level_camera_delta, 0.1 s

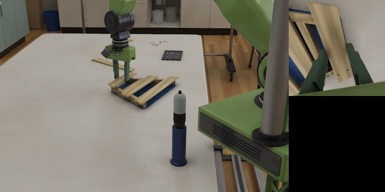R -102 581 1533, 0 100 -1, -87 0 50, 38. Base. Camera 1381, -1 39 92, 100 2 0

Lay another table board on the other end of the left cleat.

R500502500500500500494 B500500500
